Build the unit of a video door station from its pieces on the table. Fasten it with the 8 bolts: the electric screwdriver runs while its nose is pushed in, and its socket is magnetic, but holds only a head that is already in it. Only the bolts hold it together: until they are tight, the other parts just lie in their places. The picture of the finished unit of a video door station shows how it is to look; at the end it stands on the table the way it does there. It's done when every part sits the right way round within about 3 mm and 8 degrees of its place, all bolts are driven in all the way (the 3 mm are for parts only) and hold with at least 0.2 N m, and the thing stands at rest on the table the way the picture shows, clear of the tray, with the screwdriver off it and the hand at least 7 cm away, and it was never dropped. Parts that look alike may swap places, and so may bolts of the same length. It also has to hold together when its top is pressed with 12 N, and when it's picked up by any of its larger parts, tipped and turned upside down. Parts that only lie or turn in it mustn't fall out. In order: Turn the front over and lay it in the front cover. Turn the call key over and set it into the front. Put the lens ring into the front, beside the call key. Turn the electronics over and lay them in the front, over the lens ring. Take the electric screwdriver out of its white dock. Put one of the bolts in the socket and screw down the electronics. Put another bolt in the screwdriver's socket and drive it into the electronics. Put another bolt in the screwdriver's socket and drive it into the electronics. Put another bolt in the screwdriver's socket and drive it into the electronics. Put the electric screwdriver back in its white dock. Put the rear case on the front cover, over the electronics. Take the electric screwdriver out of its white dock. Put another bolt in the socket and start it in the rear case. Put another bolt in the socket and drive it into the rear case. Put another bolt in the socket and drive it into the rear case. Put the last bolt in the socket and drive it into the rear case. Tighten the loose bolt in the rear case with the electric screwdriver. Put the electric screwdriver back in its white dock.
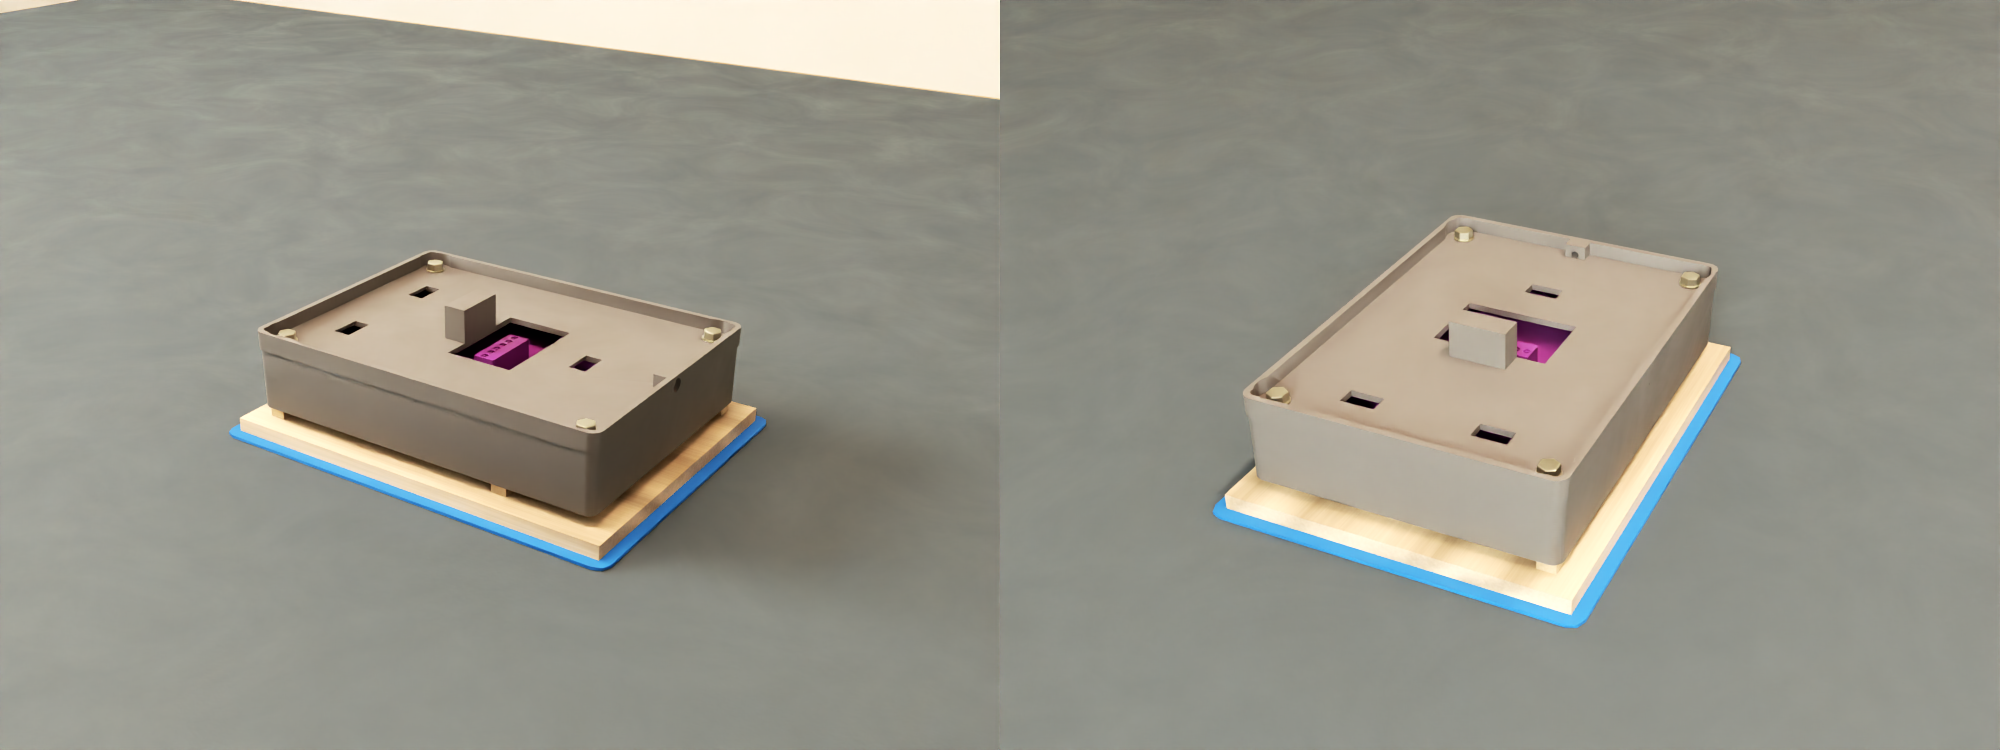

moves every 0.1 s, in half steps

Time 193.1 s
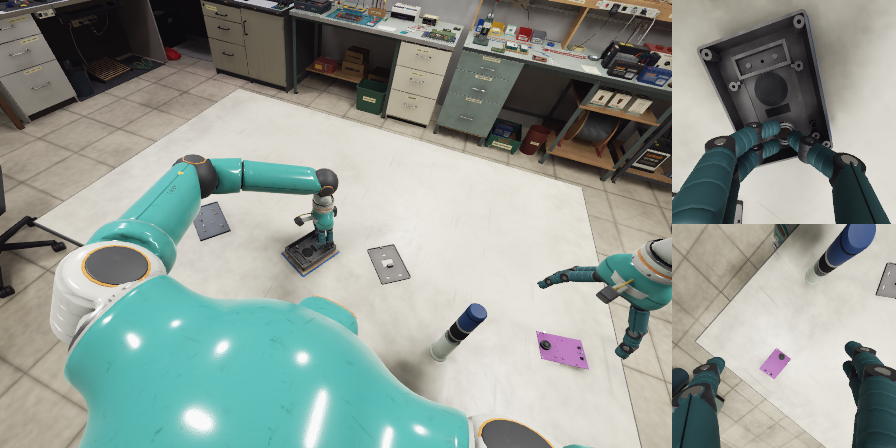C549 R623621310500600500453500588126t500425646i512574647m488574647e626570235 L503686394501600500461501592006t500512645i512488646m488489646e434610371

L500506500
L500504500
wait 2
Li500506498
Lt500496498i500503499m500503498
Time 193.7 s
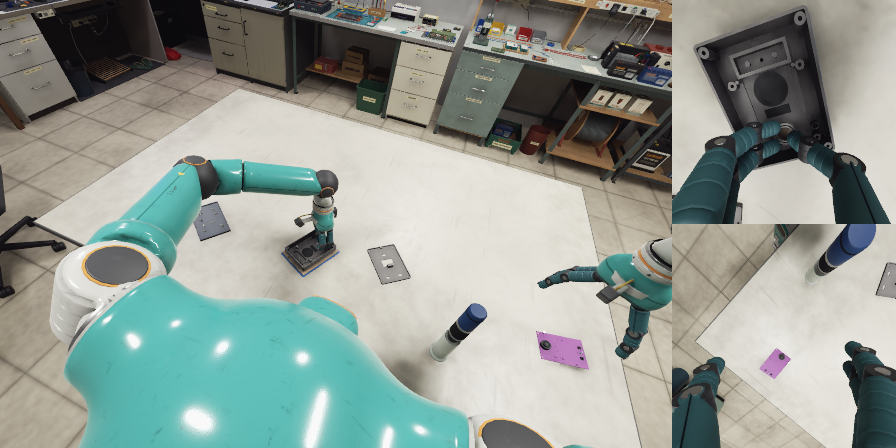C549 R623621310500600500453500588126t500425646i512574647m488574647e626570235 L503687394501600500461501592006t500512645i512488646m488489646e434610371

Lt500501500i500499500m500498500
Lt500504501i500496501m500496501
Lt500505501m500495501
hold
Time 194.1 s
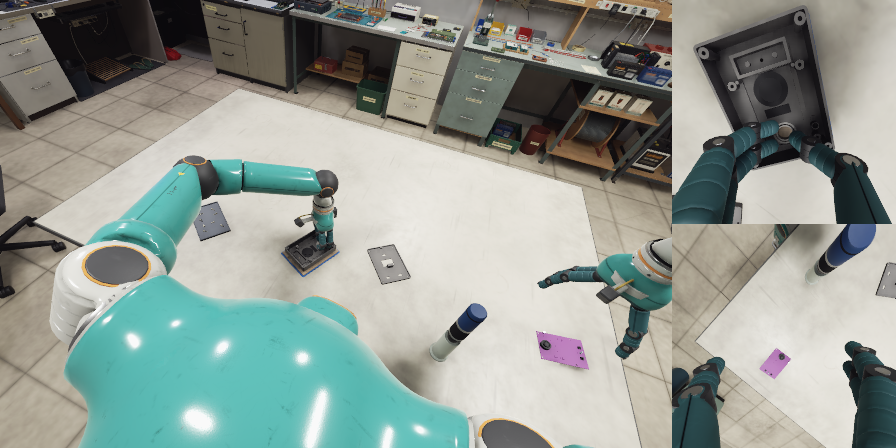C549 R623621310500600500453500588126t500425646i512574647m488574647e626570235 L503687394501600500461501592012t500515645i512486647m488486647e434610371

Lt500502500m500499500
hold
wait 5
L500494500
L500486500
